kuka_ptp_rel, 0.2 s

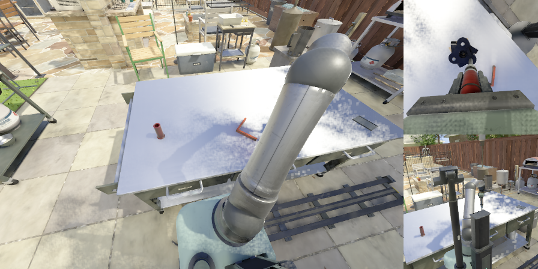R joints 39 29 -14 77 8 74 -97, 421 -427 228, 1 1 -100, -69 73 0, 34. Torso joints 408. Base. Head -13 52. Camera 5 133 653, 60 -14 -78, -23 -97 0

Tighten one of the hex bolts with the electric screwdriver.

PTP_REL {A1 0.01, A2 0.03, A3 0.01, A4 0.06, A5 0.01, A6 -0.09, A7 -0.01}
GRIP(23.6)
